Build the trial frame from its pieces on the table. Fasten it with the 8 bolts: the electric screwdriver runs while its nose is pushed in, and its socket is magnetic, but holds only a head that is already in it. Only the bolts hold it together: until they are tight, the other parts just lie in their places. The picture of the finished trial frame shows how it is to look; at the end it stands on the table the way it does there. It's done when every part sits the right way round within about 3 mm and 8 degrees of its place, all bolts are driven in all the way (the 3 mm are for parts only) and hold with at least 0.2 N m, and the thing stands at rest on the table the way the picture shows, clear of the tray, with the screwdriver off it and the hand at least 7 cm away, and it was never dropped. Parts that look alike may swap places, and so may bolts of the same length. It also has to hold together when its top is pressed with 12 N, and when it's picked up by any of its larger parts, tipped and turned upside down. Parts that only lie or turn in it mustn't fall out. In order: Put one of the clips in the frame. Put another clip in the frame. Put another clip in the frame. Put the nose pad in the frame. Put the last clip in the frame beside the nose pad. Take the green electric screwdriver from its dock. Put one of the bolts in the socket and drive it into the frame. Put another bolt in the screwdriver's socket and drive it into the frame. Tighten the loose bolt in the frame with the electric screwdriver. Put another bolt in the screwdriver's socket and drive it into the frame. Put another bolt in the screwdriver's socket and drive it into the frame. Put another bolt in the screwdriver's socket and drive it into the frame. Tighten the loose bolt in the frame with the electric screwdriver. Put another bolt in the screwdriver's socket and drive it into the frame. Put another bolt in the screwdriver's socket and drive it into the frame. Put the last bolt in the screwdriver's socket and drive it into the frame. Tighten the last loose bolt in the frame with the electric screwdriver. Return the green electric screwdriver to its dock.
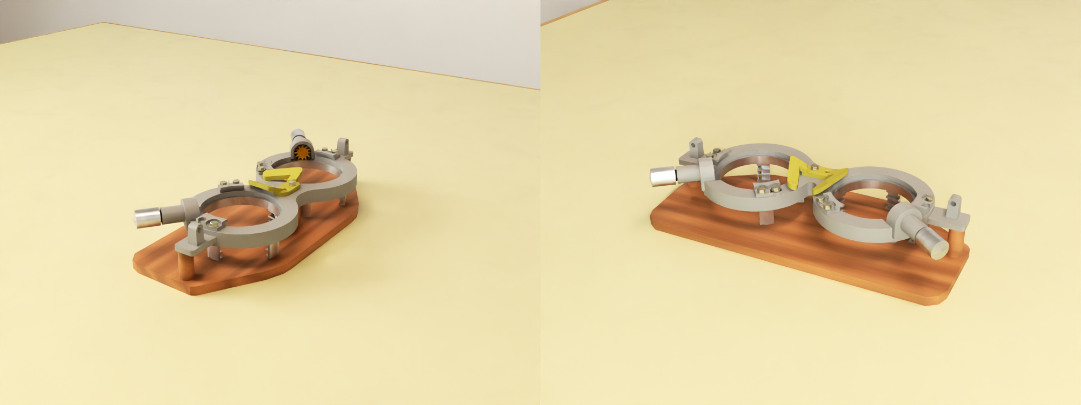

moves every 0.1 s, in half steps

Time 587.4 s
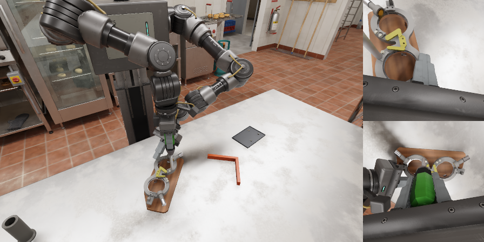C536 R488614375501600500505500400033e431515382 L471644385453564439421500561000e561581452

hold
R500500500
hold
hold
hold
R498500501
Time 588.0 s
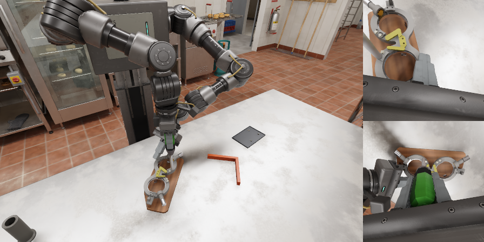C536 R488614375501600500505500400033e432515382 L471644385453564439421500561000e561581452

hold
R497500500
R499500498
hold
hold
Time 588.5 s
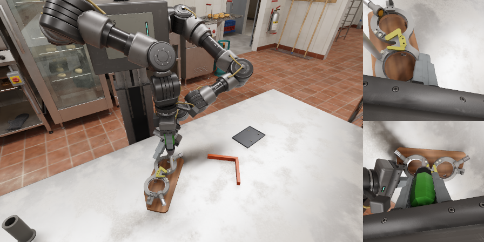C536 R488614375502600500505500400033e431515382 L471644385453564439421500561000e561581452

hold
hold
hold
R500502500
hold
R500498500
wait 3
